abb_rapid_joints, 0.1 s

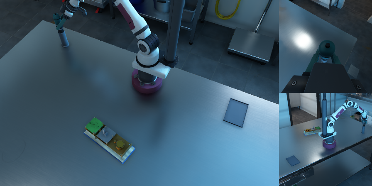R joints 104 42 87 45 39 -97, -36 -581 156, 32 -55 -77, -86 -50 0, 37. Camera 804 348 1128, -52 -25 -82, -44 90 0
MoveAbsJ [104.4,42.0,86.5,45.0,38.8,-97.0], vmax, fine, tool0;
g_MoveTo 36.7;

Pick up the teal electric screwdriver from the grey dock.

MoveAbsJ [104.5,40.3,86.2,42.3,40.3,-94.6], vmax, fine, tool0;
g_MoveTo 0.0;
